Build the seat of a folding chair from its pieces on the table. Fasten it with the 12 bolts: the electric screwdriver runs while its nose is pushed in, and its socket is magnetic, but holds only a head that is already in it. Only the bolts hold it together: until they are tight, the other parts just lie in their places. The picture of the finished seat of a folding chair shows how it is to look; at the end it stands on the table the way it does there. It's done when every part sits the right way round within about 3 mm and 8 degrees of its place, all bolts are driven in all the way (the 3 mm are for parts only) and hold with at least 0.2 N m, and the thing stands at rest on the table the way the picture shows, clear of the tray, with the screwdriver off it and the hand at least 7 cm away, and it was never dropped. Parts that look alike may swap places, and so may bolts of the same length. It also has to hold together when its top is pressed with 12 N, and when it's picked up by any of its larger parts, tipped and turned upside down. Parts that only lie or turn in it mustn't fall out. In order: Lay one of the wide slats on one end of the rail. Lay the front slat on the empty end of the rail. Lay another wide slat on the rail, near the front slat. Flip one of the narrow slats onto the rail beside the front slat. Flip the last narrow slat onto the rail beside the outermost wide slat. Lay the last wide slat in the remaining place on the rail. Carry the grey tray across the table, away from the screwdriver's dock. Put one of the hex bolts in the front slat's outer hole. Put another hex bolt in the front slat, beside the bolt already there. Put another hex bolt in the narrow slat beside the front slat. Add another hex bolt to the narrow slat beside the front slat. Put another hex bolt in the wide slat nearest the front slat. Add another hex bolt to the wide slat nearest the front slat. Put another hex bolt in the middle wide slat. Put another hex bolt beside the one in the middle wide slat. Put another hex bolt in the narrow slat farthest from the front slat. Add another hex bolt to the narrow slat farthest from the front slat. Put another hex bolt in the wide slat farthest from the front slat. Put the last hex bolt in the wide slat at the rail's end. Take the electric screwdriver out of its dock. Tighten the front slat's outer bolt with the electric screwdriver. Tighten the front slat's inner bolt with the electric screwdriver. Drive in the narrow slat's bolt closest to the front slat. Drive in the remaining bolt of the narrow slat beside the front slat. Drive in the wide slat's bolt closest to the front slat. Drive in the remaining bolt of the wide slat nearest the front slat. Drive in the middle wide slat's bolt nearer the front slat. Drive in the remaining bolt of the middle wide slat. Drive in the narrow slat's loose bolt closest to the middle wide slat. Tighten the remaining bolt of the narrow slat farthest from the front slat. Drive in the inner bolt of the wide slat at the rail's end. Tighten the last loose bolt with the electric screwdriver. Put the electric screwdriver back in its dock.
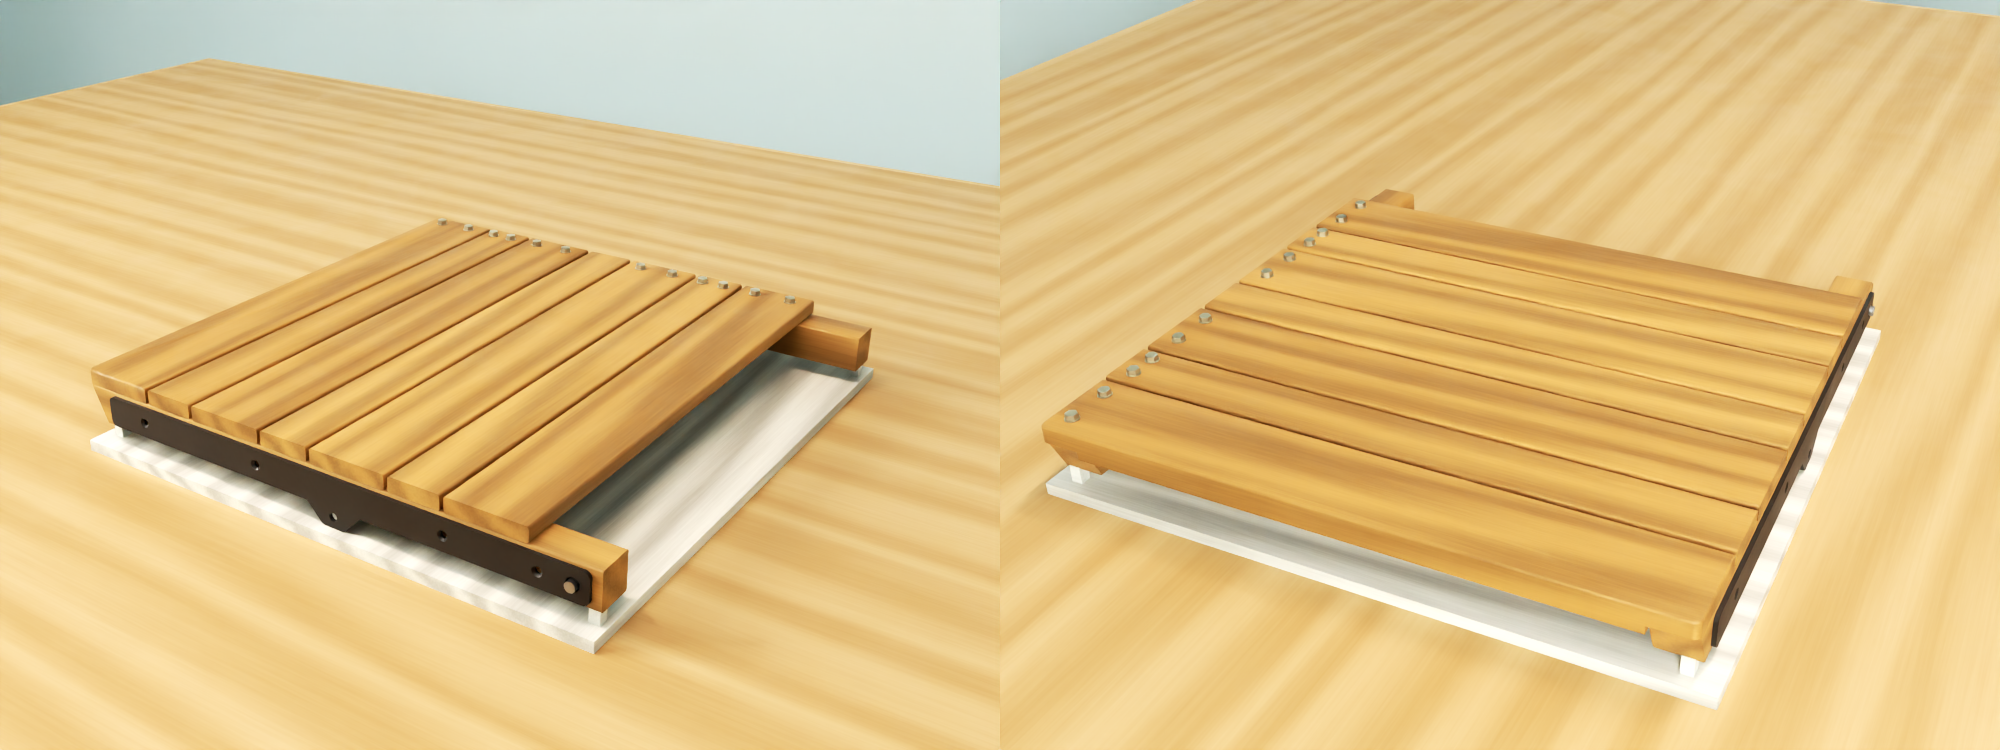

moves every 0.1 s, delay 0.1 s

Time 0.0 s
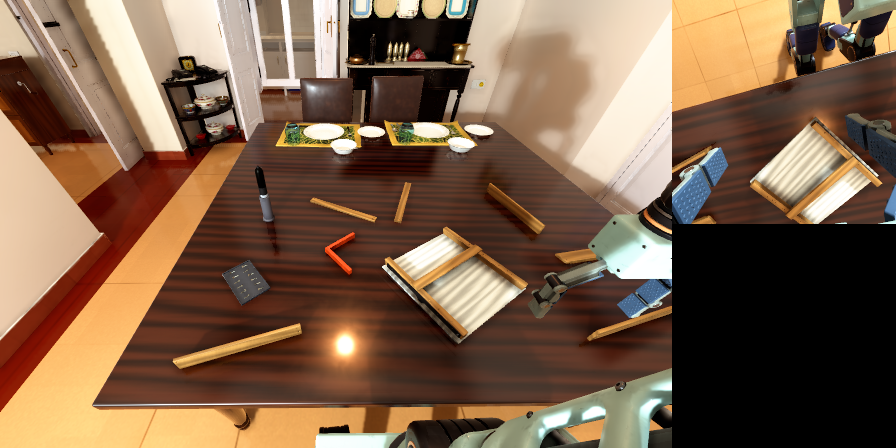C541 R601596309500600500400500499138e541501248

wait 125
B500498500
B501494500
B501491500
B501489500
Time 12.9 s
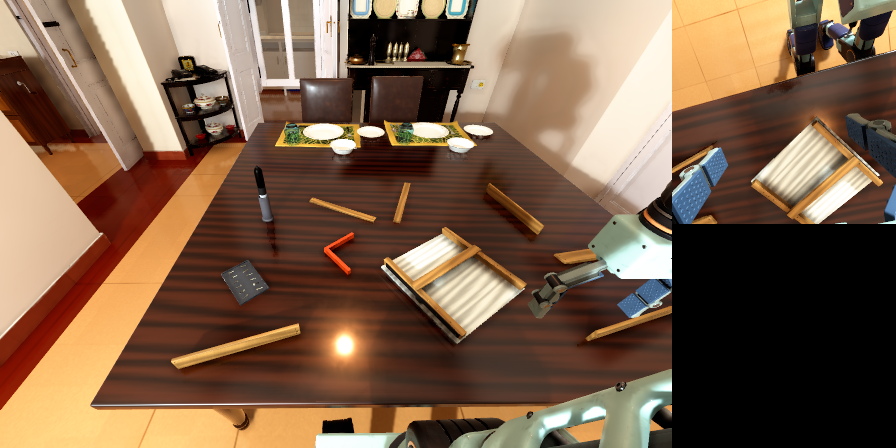C541 R601596309501600500400501499138e541501248

B501486500
B502483500
B502481500
B502479500
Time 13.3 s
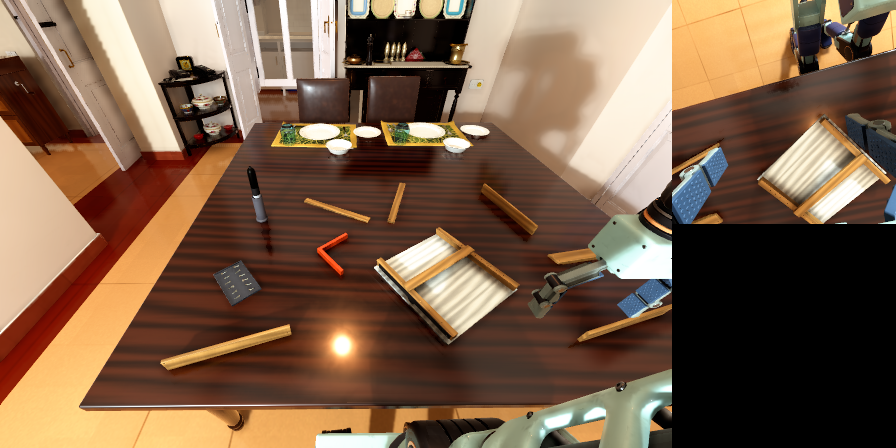C541 R601596309501600500400501499138e541501248

B503476500
B503474500
B503472500
B503470500
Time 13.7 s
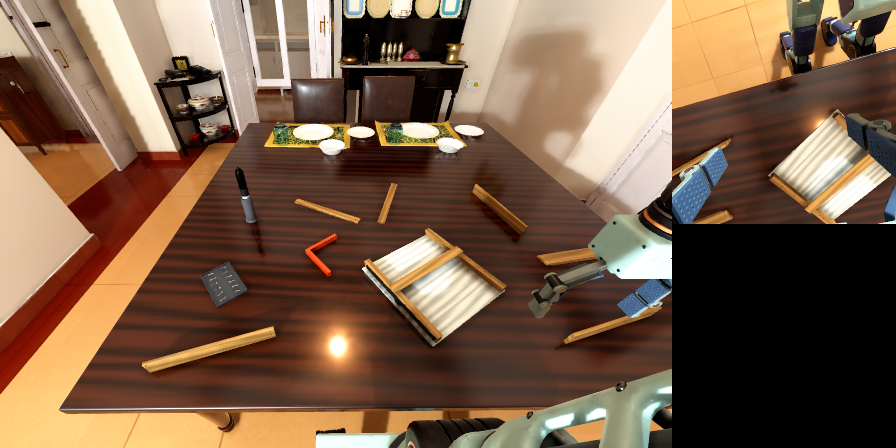C541 R601596309501600500400501499138e541501248

B503468500
B504467500
B504466500
B504464500
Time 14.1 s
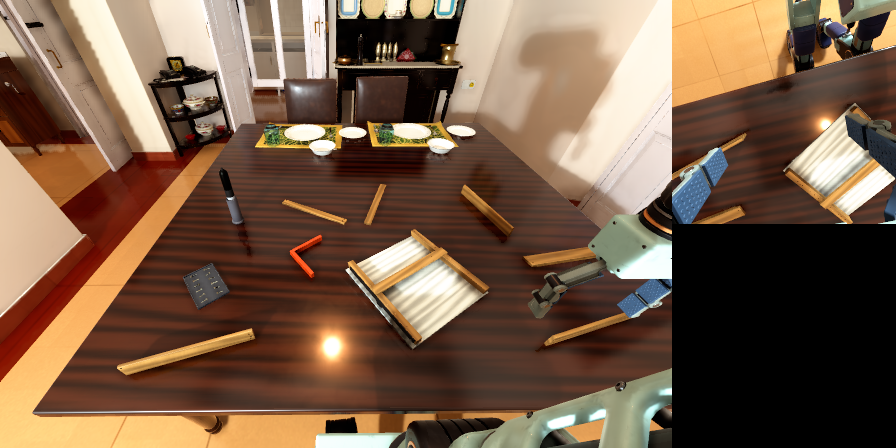C541 R601596309500600500400500499138e539501248

B504462500
B504461501
B504461501
B504461500
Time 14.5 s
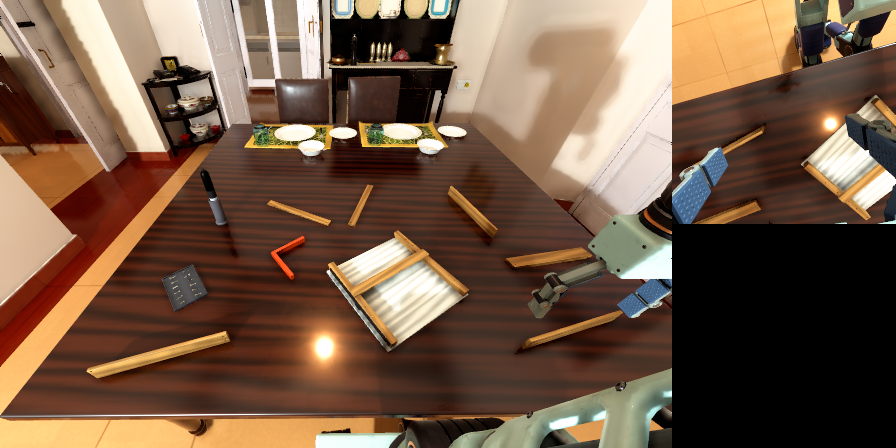C541 R601596309500600500400500499138e541501248

B504460500
B504459500
B504460500
B505460500
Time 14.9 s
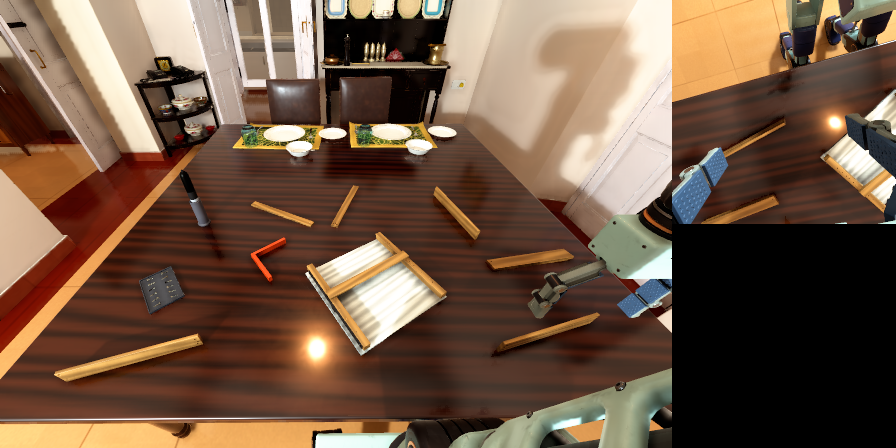C541 R601596309501600500400501499138e541501248

B505462500
B504462500
B504462500
B504463500
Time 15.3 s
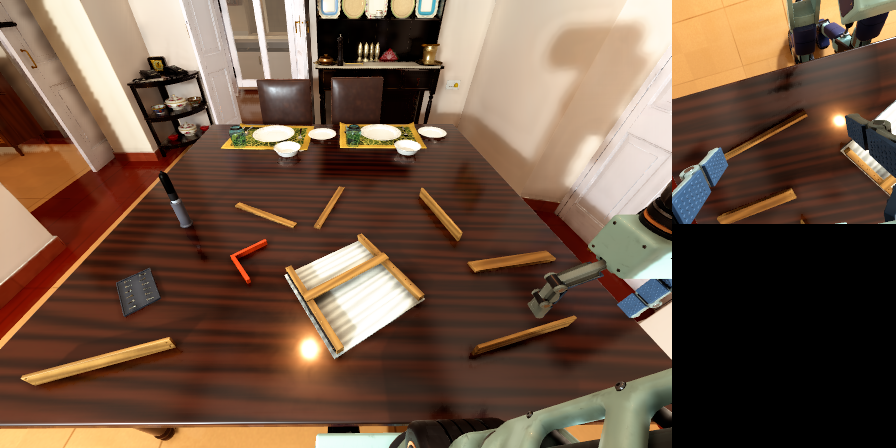C541 R601596309500600500400500499138e541501249

B504464500
B503466500
B503468500
B503469500
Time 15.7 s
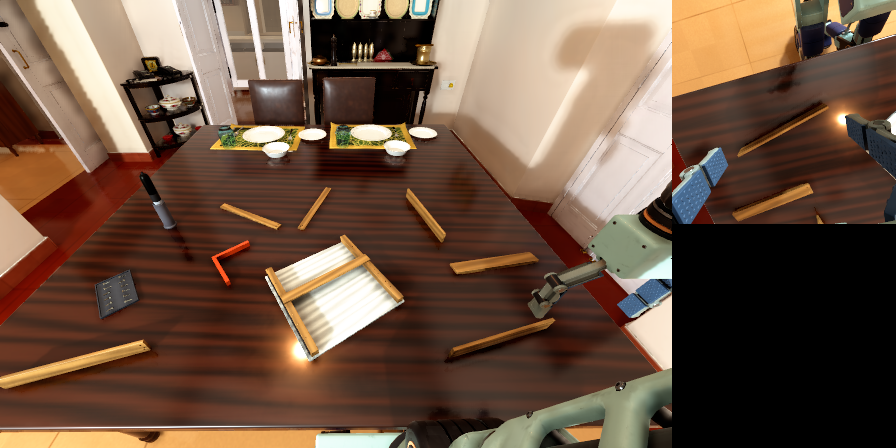C541 R601596309500600500400500499138e541501248

B503472500
B503474500
B503476500
B503478500
